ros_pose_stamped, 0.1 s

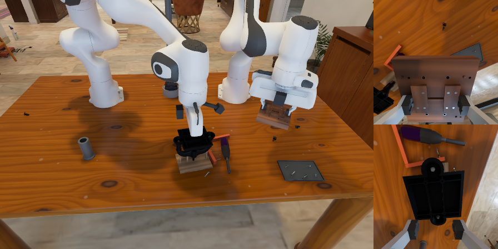R 529 67 184, 0 -1 -100, 100 7 0, 50. L 519 361 240, 0 0 -100, 50 87 0, 65. Camera 1118 3 669, -78 6 -63, 7 100 1
right_pose: {position: {x: 0.5288, y: 0.0668, z: 0.1844}, orientation: {x: 0.683, y: 0.730, z: -0.002, w: 0.003}}
right_gripper: {position: 0.0502}
left_pose: {position: {x: 0.5194, y: 0.3606, z: 0.2401}, orientation: {x: 0.256, y: 0.967, z: 0.000, w: 0.000}}
left_gripper: {position: 0.0645}

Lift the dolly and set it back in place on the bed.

right_pose: {position: {x: 0.5289, y: 0.0776, z: 0.1688}, orientation: {x: 0.656, y: 0.755, z: 0.003, w: 0.003}}
left_pose: {position: {x: 0.5194, y: 0.3607, z: 0.2404}, orientation: {x: 0.256, y: 0.967, z: 0.000, w: 0.000}}
left_gripper: {position: 0.0559}
